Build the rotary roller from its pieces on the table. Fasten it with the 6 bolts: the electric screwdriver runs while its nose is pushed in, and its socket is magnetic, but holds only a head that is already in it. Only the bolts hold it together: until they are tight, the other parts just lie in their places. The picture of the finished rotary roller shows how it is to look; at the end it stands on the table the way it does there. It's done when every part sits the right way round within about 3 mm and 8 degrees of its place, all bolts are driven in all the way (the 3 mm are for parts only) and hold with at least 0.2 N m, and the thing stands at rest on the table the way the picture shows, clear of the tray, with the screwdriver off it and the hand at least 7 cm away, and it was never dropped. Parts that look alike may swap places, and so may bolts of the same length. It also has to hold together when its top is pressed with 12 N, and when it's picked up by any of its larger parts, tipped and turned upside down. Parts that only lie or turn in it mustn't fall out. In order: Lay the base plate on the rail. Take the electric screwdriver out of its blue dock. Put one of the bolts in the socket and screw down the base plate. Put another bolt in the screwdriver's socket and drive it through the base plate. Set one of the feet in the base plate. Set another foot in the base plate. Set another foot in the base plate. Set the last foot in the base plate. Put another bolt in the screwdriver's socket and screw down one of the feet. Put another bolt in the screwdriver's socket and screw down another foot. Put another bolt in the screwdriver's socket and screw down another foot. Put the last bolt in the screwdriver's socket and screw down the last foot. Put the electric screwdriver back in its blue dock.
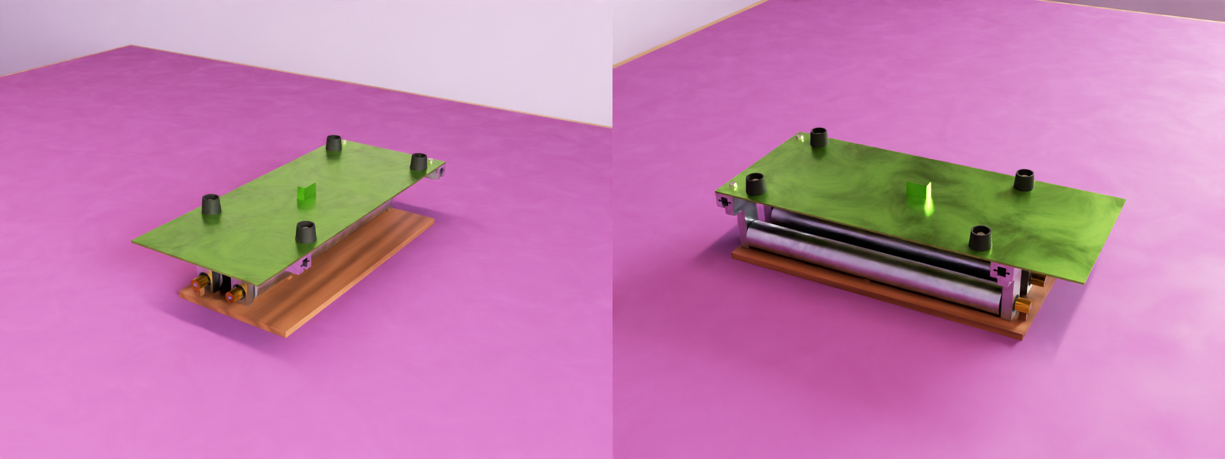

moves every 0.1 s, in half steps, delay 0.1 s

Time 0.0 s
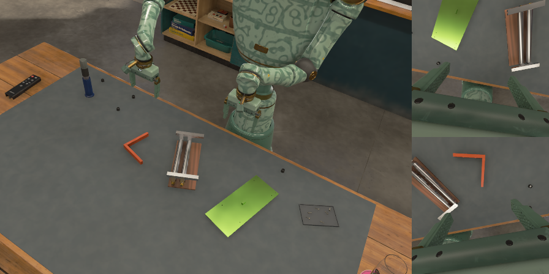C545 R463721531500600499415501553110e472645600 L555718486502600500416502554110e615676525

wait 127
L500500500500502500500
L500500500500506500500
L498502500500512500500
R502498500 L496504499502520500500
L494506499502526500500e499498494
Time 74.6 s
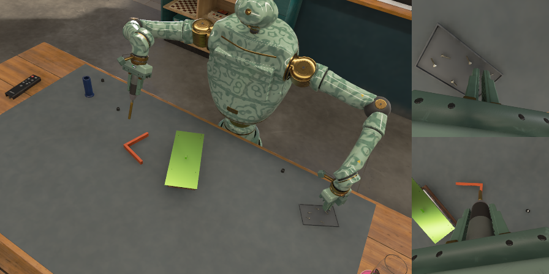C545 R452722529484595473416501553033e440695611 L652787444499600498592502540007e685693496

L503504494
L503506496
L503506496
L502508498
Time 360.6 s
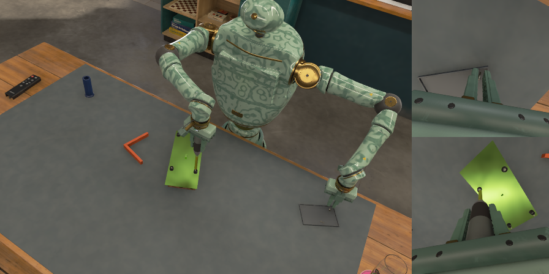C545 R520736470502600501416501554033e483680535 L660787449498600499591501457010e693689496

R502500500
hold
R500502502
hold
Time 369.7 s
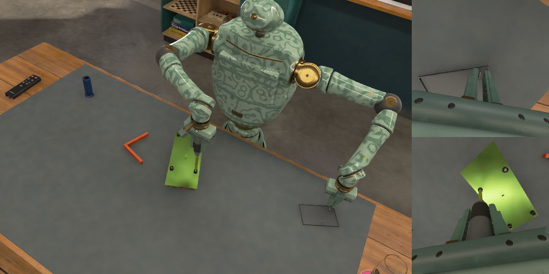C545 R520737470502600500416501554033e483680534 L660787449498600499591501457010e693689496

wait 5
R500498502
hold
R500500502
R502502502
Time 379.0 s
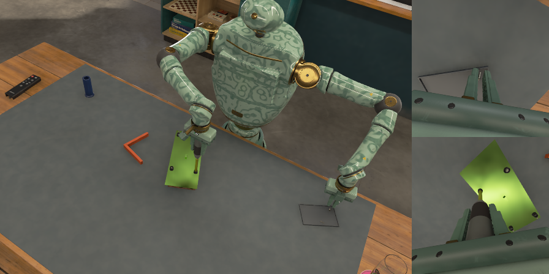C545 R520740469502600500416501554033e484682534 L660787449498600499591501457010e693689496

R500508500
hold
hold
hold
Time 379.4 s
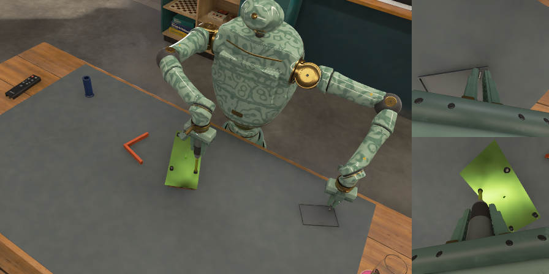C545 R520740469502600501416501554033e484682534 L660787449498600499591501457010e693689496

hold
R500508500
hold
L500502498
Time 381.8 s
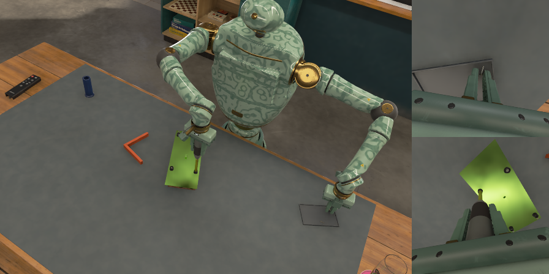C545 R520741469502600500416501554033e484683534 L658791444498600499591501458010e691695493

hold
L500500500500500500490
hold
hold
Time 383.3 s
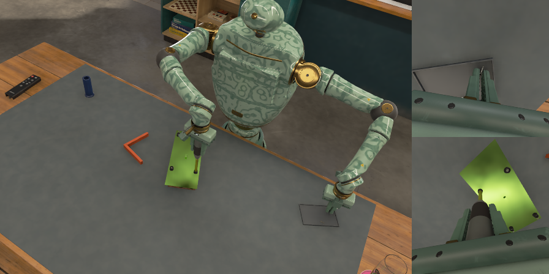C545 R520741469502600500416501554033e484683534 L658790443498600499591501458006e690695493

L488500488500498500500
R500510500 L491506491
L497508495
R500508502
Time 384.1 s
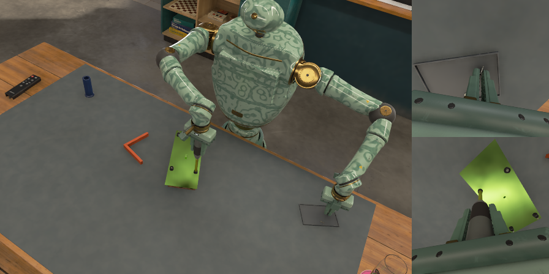C545 R520741469502600500416501554033e484682534 L656791441498600499591501459006e689697491

hold
L498500500500500500514
L498500500500500500511
hold
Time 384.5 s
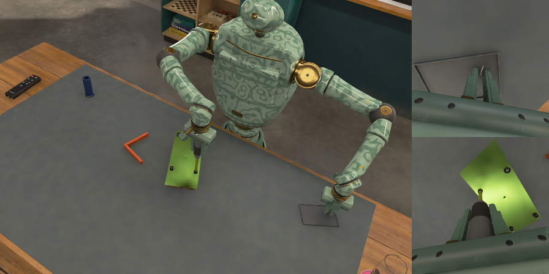C545 R520741469502600500416501554033e484683534 L656791441498600499591501459020e689697491

hold
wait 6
L502496502500500500492
L503484509
L506474515
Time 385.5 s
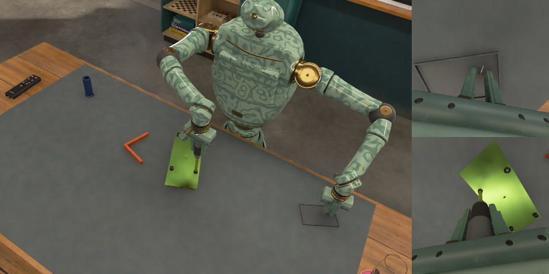C545 R520741469502600501416501554033e484682534 L656791441498600499591501459008e689697491

L512478524
L514488527
L507496517
hold
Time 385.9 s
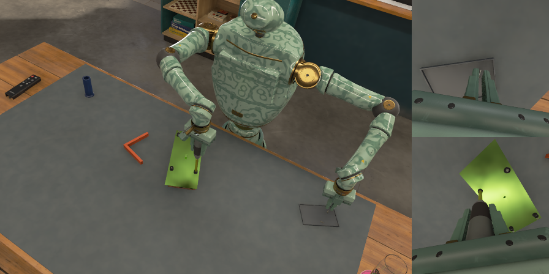C545 R520741469502600500416501554033e484683534 L658787446498600499591501459008e692691494

R500510500 L500500500
hold
hold
R500508502
hold
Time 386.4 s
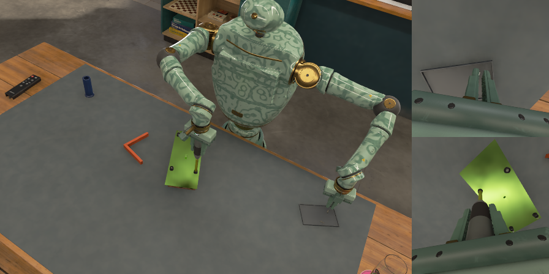C545 R520741469502600500416501554033e484683534 L658786446498600499591501459008e692691495

hold
L500500500
R500508500
hold
R500510500
hold
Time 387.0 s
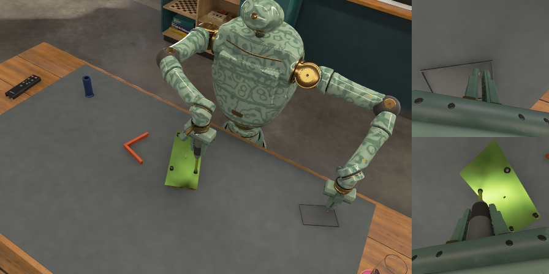C545 R520741469502600500416501554033e484683534 L658787446498600499591501459008e692691495

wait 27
L498502498500506500500
L496504497500510500500
L497506495500512500500
L497508495500512500500
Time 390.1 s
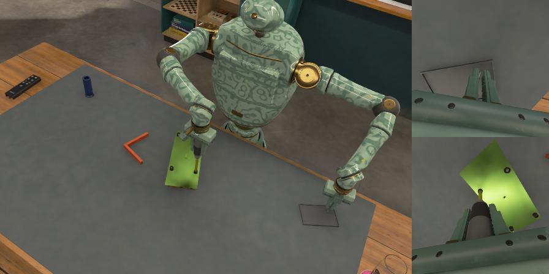C545 R520741469502600501416501554033e484683534 L658787446498600499589501455008e692691494

L497510495
L499510496
L500510498
L500510500
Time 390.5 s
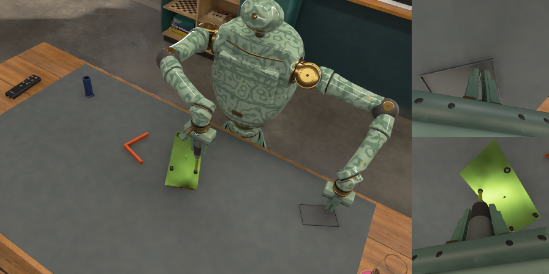C545 R520741469502600501416501554033e484683534 L658789445498600499587501451008e691693493

L500508500
L500508498
L500508498
L500508500
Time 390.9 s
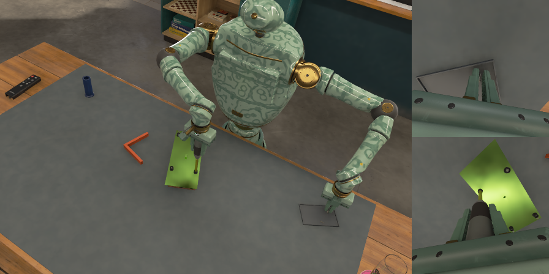C545 R520741469502600501416501554033e484683534 L658791445498600499587501451008e691694493

hold
R500508500 L500500500
hold
hold
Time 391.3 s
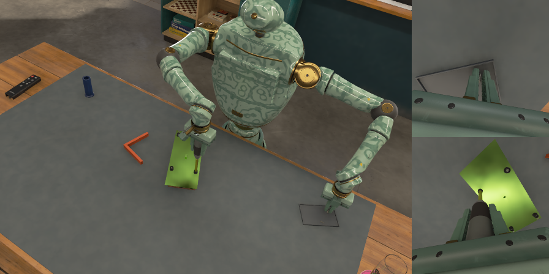C545 R520741469502600501416501554033e484683534 L658791445498600499587501451008e691694493

hold
hold
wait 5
L500500500500500500492
hold
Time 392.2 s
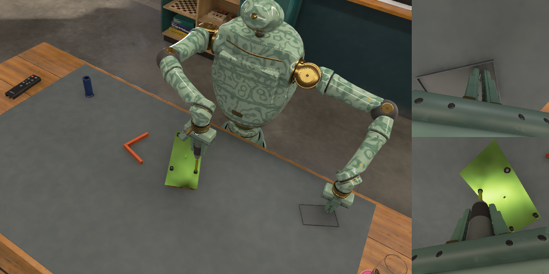C545 R520741469502600500416501554033e484683534 L658791445498600499587501451008e691694493

hold
hold
hold
hold
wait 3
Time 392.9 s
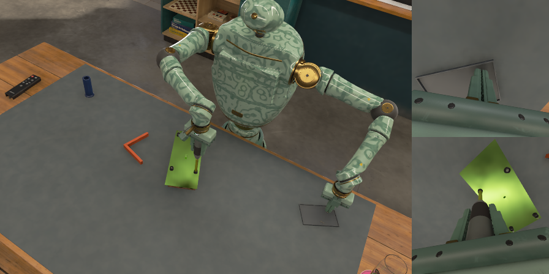C545 R520741469502600501416501554033e484683534 L658791445498600499587501451002e691694493

hold
hold
hold
hold
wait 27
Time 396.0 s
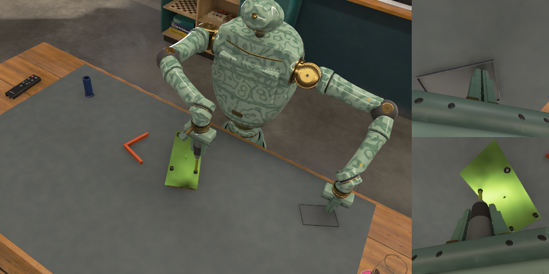C545 R520741469502600501416501554033e484683534 L658791445498600499587501451002e691694493

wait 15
R500504500
R500498500
R502494500
R502494500
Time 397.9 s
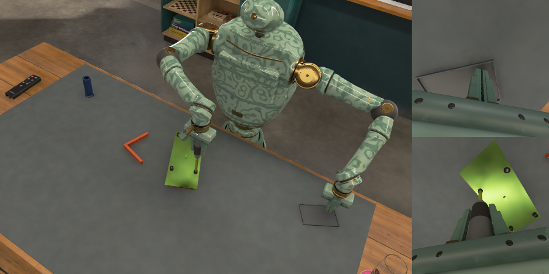C545 R520740469502600501416501554033e484682534 L658791445498600499587501451002e691694493

R502492500 L500492500
R500490502 L498480498
R500484502 L489472502502492500500
R500480502 L476472510504480503500
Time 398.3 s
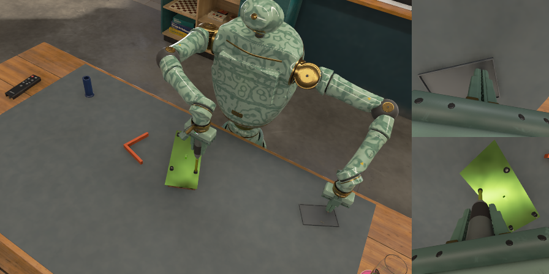C545 R520739469502600501416501554033e484681534 L657789445498600499588501452002e691693493

R500480502 L457476517505458505500
R498476502 L438476522511432510500
R500462510497502495500 L425476524515414510500
R505446521490502486500 L419476525517408509500
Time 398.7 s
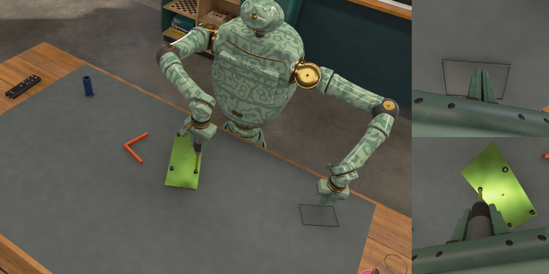C545 R520735470502600500416502554033e484679534 L647783448493600503599507487002e691693493

R508448528489502482500 L413474526521406507500
R506466527489502482500 L413472524523408506500
R506480523490504484500 L411474522526406504500
R506482523490504484500 L412476520528406501500
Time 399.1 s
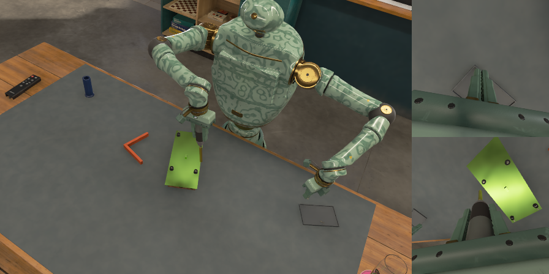C545 R521726475514599492418516554033e476676541 L628778452484598510585509552002e689696490

R504478523490502484500 L414476518529408499500
R505478521490502484500 L418476521531410499500
R505480521490502486500 L416474521533408497500
R505482521490502486500 L418476519537410496500
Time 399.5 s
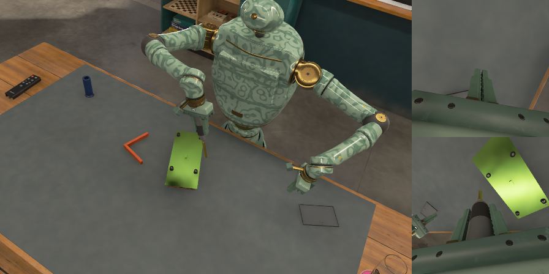C545 R522722479524596484421529555033e468677547 L609773455475596516535493594002e684703486

R505484521492502487500 L418478519539412494500e466520472
R507488521492502485500 L420480519540414492500
R507488519492502487500 L422480522542414491500
R507488519490502486500 L423480524546414489500
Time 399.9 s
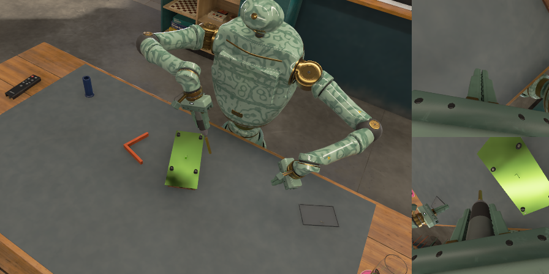C545 R523719483533592478426540554033e462679553 L593769457467591524473466590002e677707480

R507486521490502486500 L427482525547418487500
R505488521490502484500 L425482522549418486500
R506492515494502489500 L425482522551420484500
R509502508497500493500 L425484522554422482500
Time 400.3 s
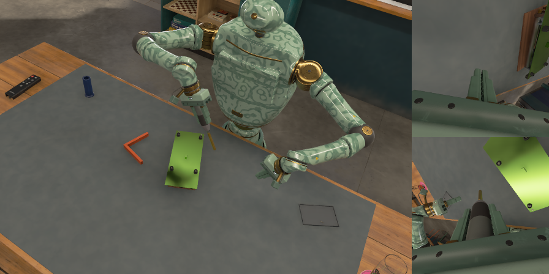C545 R524717487542586471431551552033e457683560 L578766462458585532427447543002e670711475

R510506502499500496500 L429488523556424481500
R510506502499500496500 L431490525556426481500
R508506501 L430488529558426479500
R508508501496500497500 L428484533558428477500
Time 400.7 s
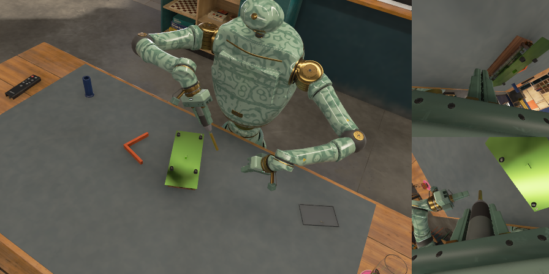C545 R526718487545584470433554551033e456685561 L564764467450577540414455477002e661714471

R510508500 L434482530556436479500
R510506500498500498500 L441484527552446480500
R508506499 L456488523541458484500
R507508497 L469492519531468487500
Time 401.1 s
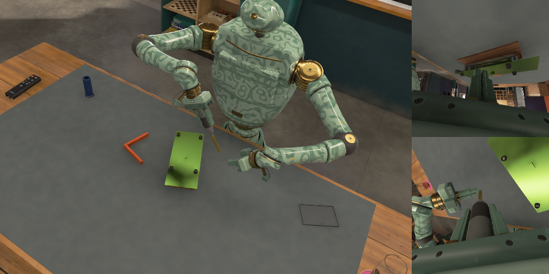C545 R528720487546583469434555550033e457687560 L551761474442568545429486430002e653715468

R507508497 L482494511519480493500
R507508497 L491496505509492497500
R507508497
R505508497
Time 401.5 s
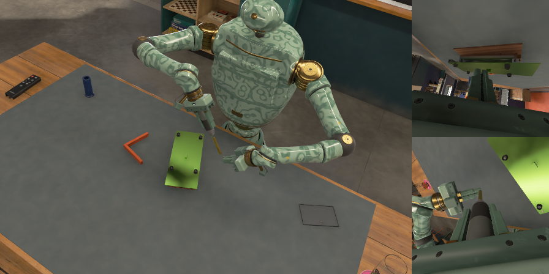C545 R529722486546583469433555550033e457688559 L547760477440565546438498422002e650715467

R504504499
hold
hold
R500498502
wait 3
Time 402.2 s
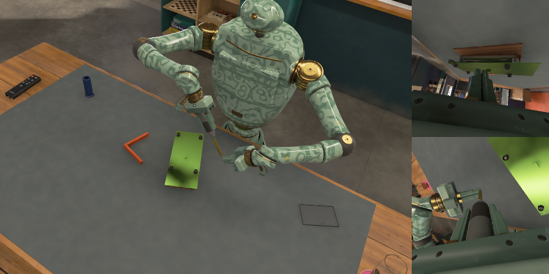C545 R530724485546583469434555550033e458689559 L547760477440566546438498422002e650715467

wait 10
R504500503
R509504508
R515508510
R513510506
R508508501 L502498500
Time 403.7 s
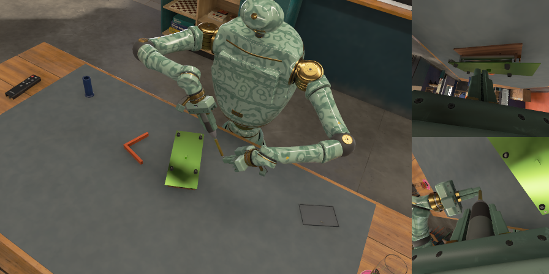C545 R532725487546583469433555550033e458689558 L547760477440566546438498422002e650715467

hold
hold
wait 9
R502500500
R504502501
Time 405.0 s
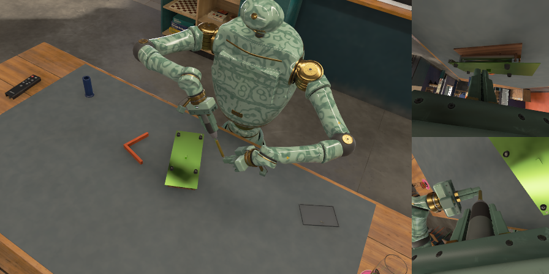C545 R532726486546583469434555550033e458690558 L548760476440566546438498422002e650715467

R504504501
R504502501498496500500
R502502502487478508500
R502502502477456517500
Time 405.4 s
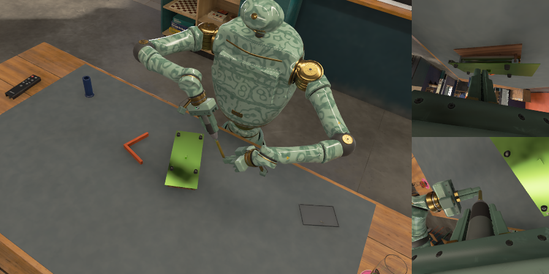C545 R533727486546583469432556548033e458691558 L548760476440566546438498422002e651715467

R502500500472446522500
R502500500472444522500 L500496502
R502498502472446520500
R502498502477456517500
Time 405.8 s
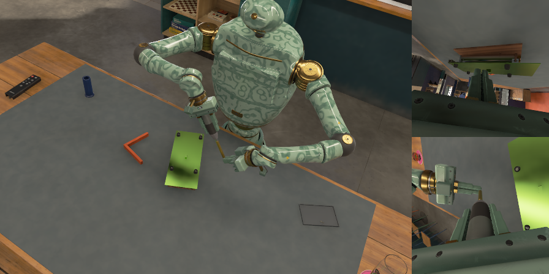C545 R533728487546584469414550507033e459694557 L548760476440566546438498422002e650715467

R502498502495494503500
R502500500518532489500
R500500500528552480500
R500498502530558479500
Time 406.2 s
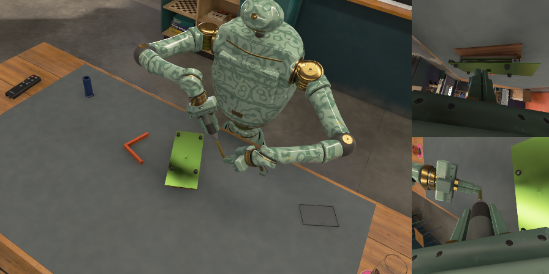C545 R534728487546584469414550510033e459694557 L548760476440566546438498422001e650715467

R500498502530558479500
R502498502530556479500
R502498500530556479500
R502500500528552480500
